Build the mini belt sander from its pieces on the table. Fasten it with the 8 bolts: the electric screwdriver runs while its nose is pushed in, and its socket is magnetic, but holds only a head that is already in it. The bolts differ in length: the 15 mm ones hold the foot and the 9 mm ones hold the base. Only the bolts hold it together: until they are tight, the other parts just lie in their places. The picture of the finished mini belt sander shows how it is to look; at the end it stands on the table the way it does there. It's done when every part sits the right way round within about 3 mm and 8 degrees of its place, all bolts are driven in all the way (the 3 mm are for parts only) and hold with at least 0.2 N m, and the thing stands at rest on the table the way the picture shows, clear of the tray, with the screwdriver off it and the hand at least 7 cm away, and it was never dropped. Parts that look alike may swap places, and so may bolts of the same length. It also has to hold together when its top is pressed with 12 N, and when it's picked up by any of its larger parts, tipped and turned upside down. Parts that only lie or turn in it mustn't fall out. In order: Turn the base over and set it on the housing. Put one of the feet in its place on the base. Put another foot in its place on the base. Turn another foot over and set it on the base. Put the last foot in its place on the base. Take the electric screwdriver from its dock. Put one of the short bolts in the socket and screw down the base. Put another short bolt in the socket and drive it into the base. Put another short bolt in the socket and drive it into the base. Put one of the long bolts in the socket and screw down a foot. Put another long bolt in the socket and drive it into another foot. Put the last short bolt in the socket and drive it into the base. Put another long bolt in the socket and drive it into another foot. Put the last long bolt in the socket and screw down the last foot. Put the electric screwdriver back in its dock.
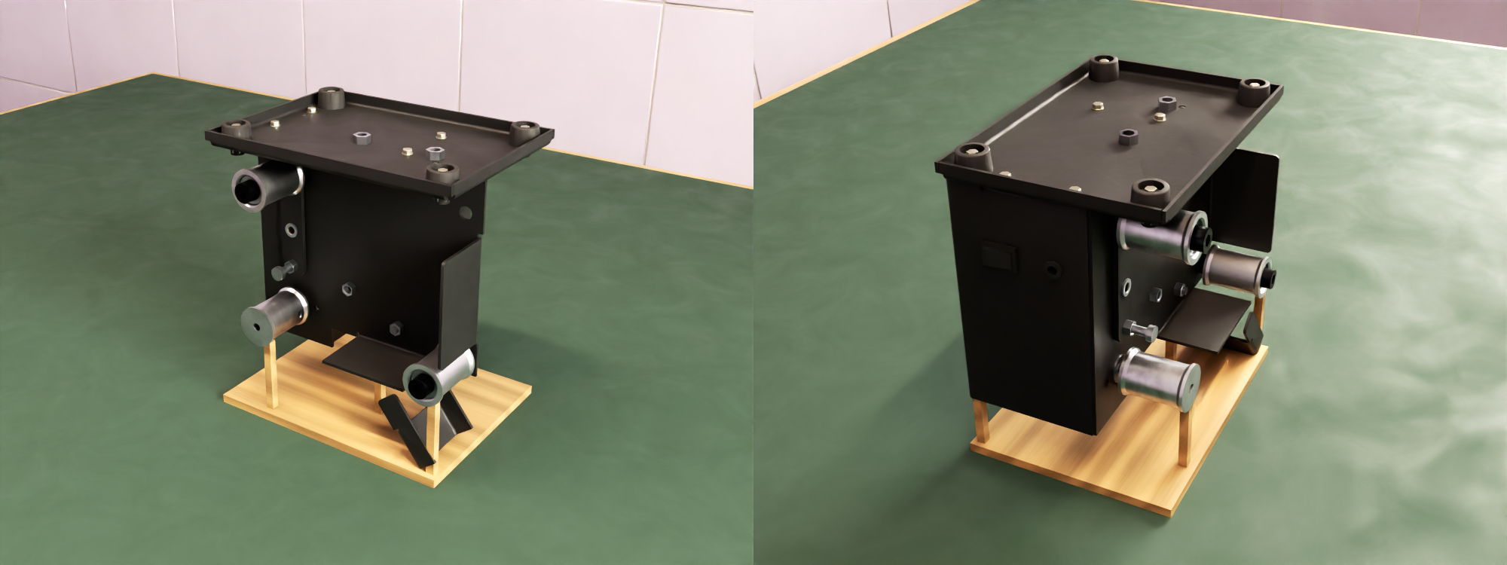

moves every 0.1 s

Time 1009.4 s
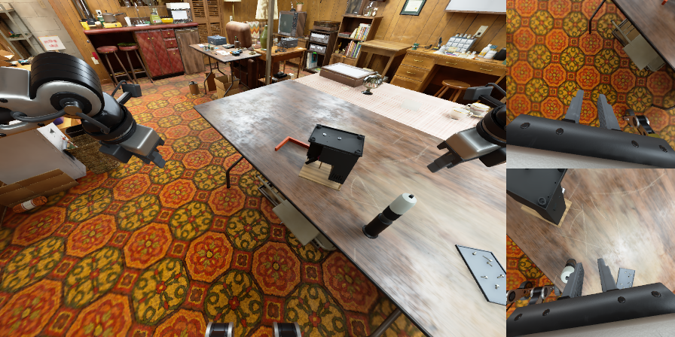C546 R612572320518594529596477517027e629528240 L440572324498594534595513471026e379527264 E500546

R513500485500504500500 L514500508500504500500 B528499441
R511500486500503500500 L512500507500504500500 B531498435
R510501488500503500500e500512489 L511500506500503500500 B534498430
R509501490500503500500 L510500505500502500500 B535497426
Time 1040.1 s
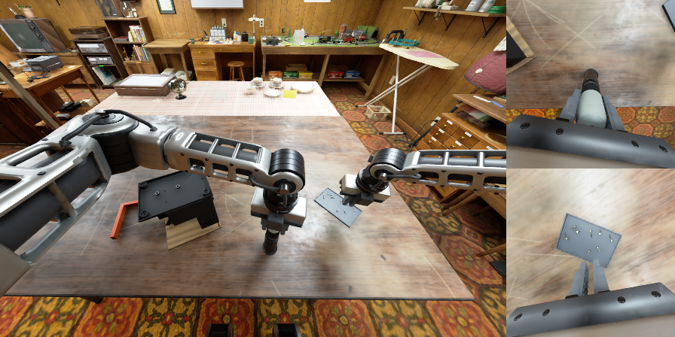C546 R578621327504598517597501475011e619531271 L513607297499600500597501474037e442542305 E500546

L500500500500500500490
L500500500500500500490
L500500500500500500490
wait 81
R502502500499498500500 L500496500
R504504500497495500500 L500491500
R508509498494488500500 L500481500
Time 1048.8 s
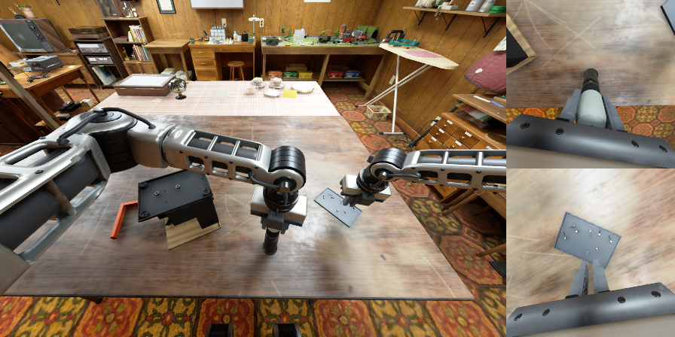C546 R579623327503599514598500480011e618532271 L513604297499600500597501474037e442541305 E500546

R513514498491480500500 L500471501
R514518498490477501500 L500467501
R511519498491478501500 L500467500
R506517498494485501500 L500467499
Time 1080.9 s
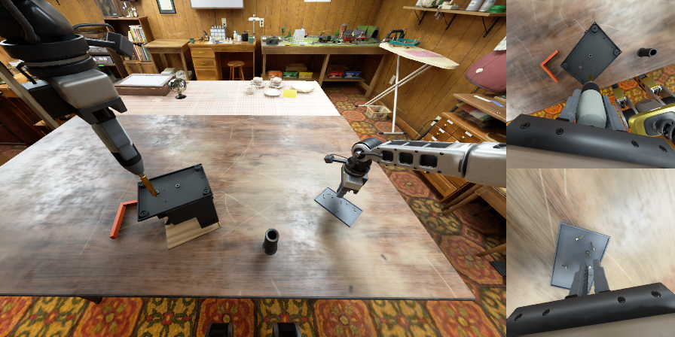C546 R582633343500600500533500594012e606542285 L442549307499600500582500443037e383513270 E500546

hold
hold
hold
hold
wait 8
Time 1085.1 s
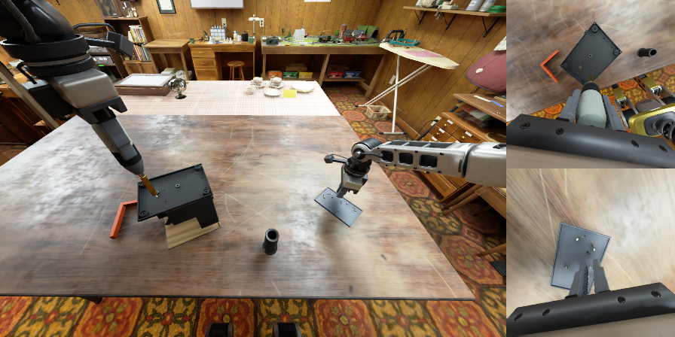C546 R582633343500600500533500594012e606542285 L442549307499600500582500443037e383513270 E500546

hold
hold
hold
hold
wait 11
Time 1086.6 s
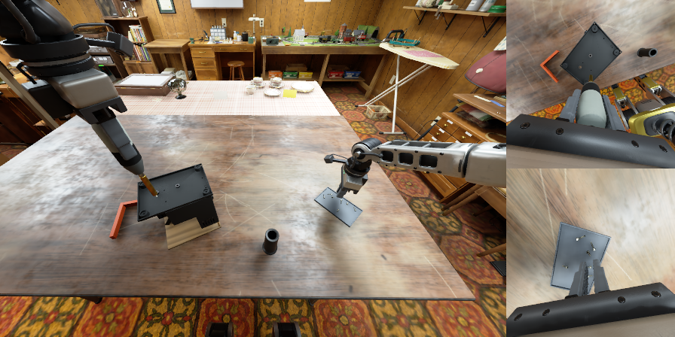C546 R582633343500600500533500594012e606542285 L442549307499600500582500443037e383513270 E500546

hold
hold
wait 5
R500502500500500500504 L500501500
R499506500500499500500 L501505501
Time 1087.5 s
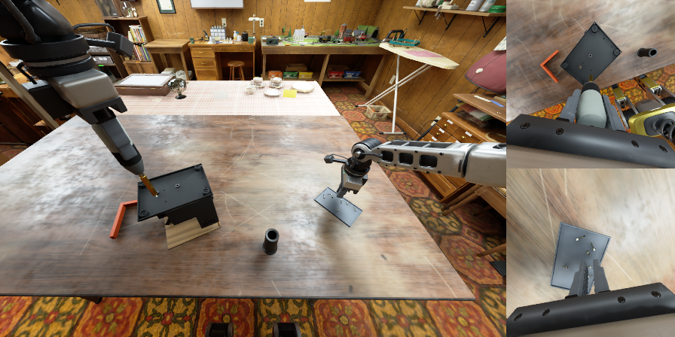C546 R582633343500600500533500594014e606542286 L442549307499600500582500443037e383513270 E500546

R498510501 L502509503
R498511501500499500497 L502511504
R499510501500499500500 L502511504
R499508501 L502510503
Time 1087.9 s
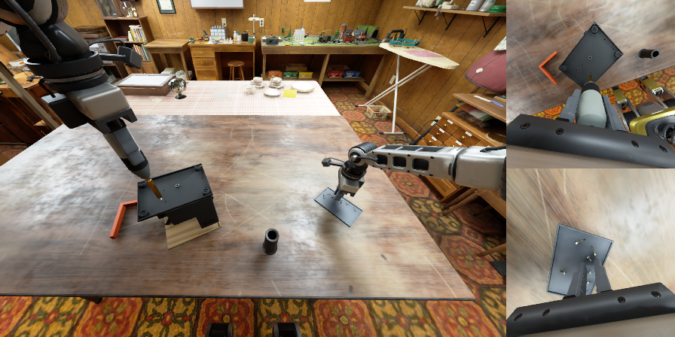C546 R581637344500600500531500595016e604544287 L442554308499600500582500443037e383515271 E500546

R500506500500500500507 L502509502
R500505500 L501506501
R500504500 L500502501
L500500501
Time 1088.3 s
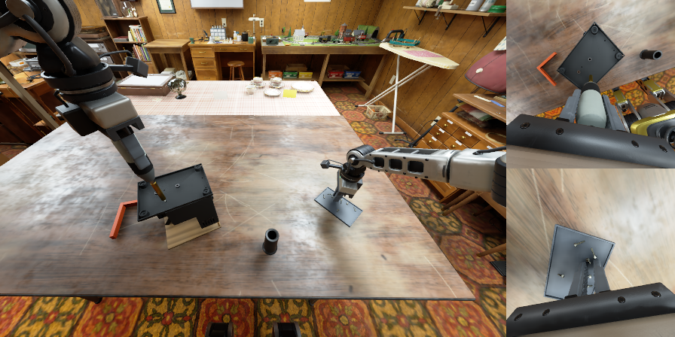C546 R581640344500600500531500595013e603546287 L443557309499600500582500443037e384516272 E500546

R500501499500500500488 L500500500
L500500499
hold
L501499500
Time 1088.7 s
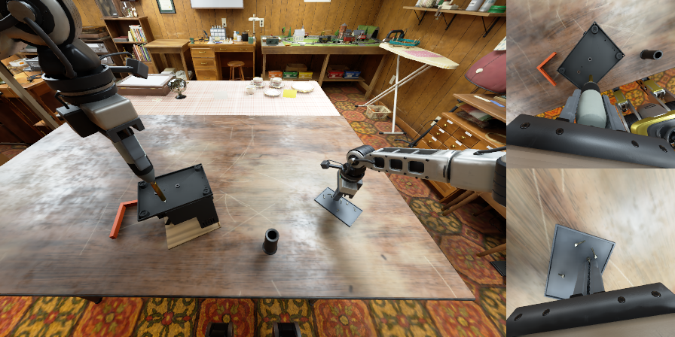C546 R581640344500600500531500595002e603546287 L443558309499600500582500443037e383516271 E500546

L501499501
L500500501
L499500500
L500499499
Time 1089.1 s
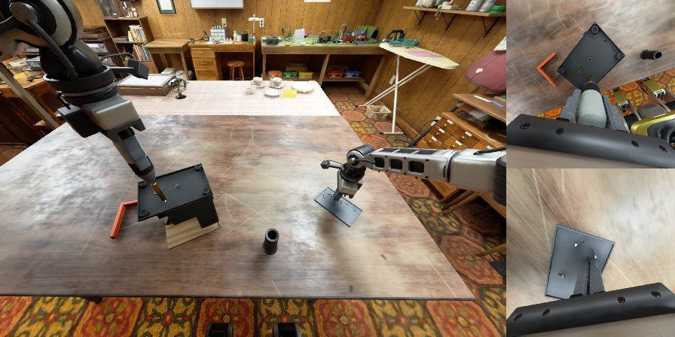C546 R581640344500600500531500595002e603546287 L443558309499600500582500443037e383516271 E500546

L501499499
L501499501
hold
L500499499
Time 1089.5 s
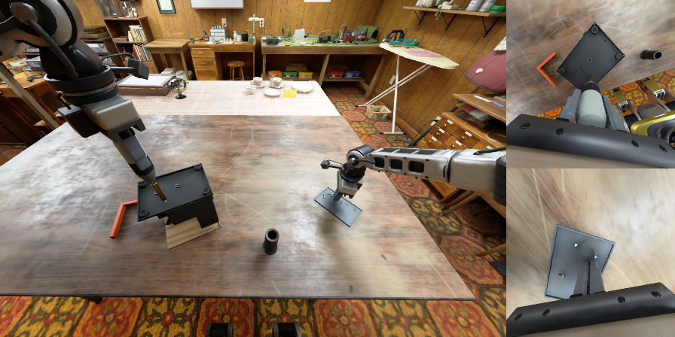C546 R581640344500600500531500595002e603546287 L443558309499600500582500443037e384516272 E500546

hold
L501499500
L501500501
L499500501
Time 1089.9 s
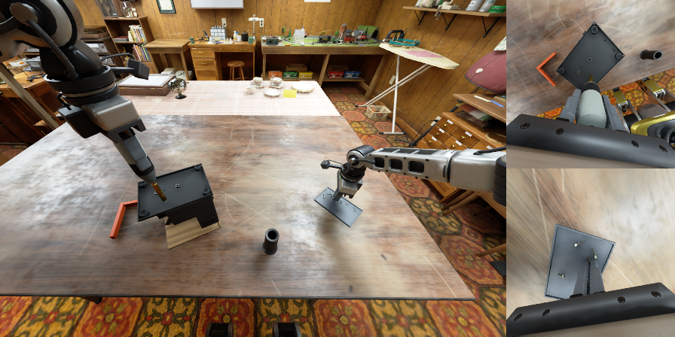C546 R581640344500600500531500595002e603546287 L443558309499600500582501443037e384516272 E500546

hold
L500499499
L501500499
hold
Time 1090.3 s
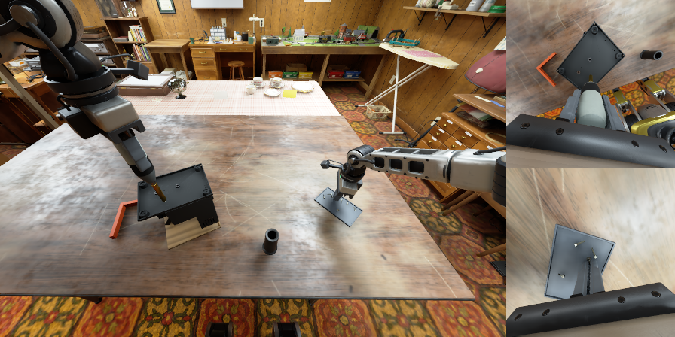C546 R581640344500600500531500595002e603546287 L443558309499600500582501443037e383517271 E500546

L500501500
hold
hold
hold
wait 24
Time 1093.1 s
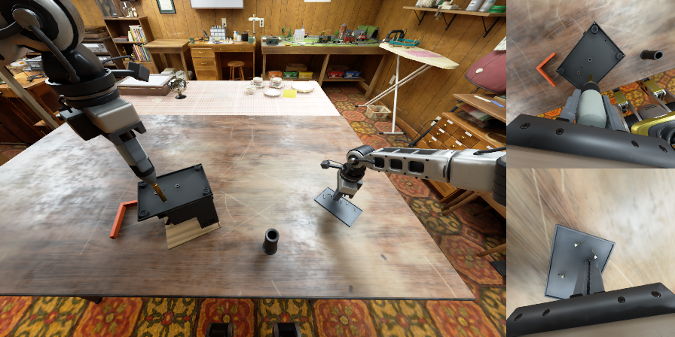C546 R581640344500600500531500595002e603546287 L443559309499600500582501443037e383517271 E500546

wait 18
R500500500 L500499500
R500496500 L500502500
R500489500500499501500 L500506500
R499478500500498503500 L499506499e499499498
R494471500501497506500 L499507499
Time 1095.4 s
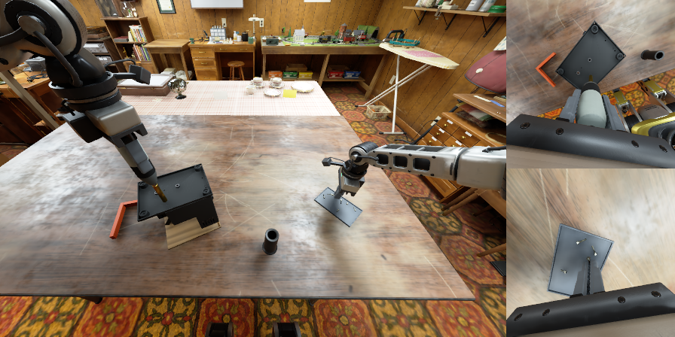C546 R580635344498600500530500595002e605543286 L443560309499600500582501443037e383517271 E500546

R479468498502495513500 L499507500
R464468495502492520500e514490488 L500507500
R454472494502491525500
R449475493502492527500
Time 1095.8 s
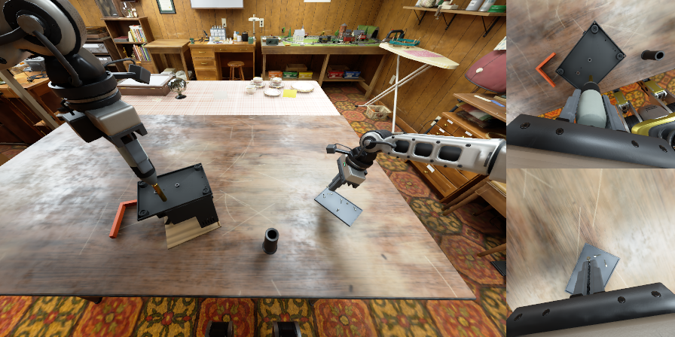C546 R570622342477597502521503598002e610539281 L443560309499600500582501443037e383516271 E500546

R448475492502493528500 L499507500
R448475491501494528500
R449473490501495528500
R449472489501496528500
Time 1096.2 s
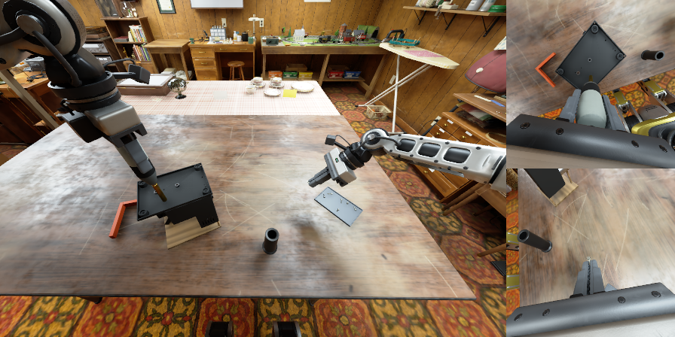C546 R545609338436577500508507599002e612544278 L443560309499600500582501443037e383516271 E500546

R451470489502497527500
R452470489503498526500e497515496 L500507500
R452471489503498525500
R453473489503498523500
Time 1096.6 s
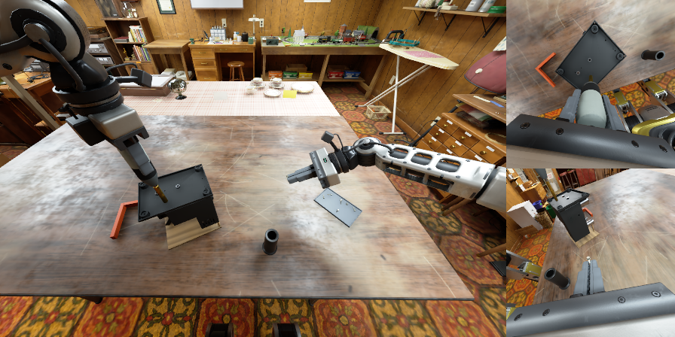C546 R524598333411546499501505600002e611552276 L443561309499600500582501443037e383517271 E500546

R455477491503499520500
R458481493504500516500
R465488496503500511500
R472492499501500506500
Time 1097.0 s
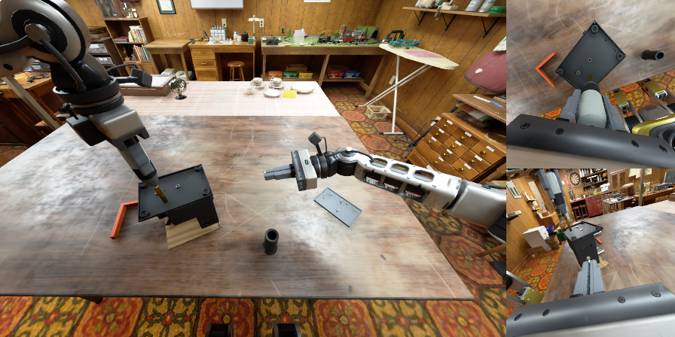C546 R506589329403524499499500600002e606560277 L443561309499600500582501443037e383517271 E500546

R480495501e491501510
R486497500
R492499500501500500500
hold
